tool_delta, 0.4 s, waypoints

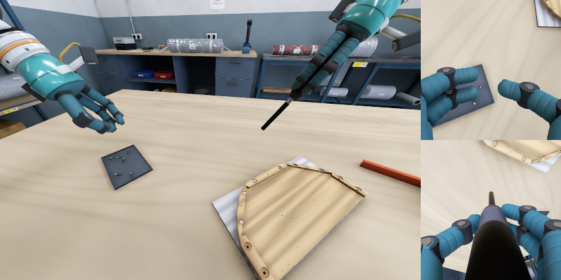R 197 80 308, -44 90 7, -52 -19 -83, 19, tips 0 -17 144, 12 19 146, -12 17 146. L -203 156 257, 53 85 3, 35 -19 -92, 20, tips 0 16 131, 12 -21 136, -12 -21 136. Base. Head 12 36. Camera 298, 0 59 81, 100 0 0

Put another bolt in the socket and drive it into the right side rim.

R500500499500500500485t500529484i500473488m500480492 L488487511500488586502t500503498i500503495m500504495 B500500500 E500500
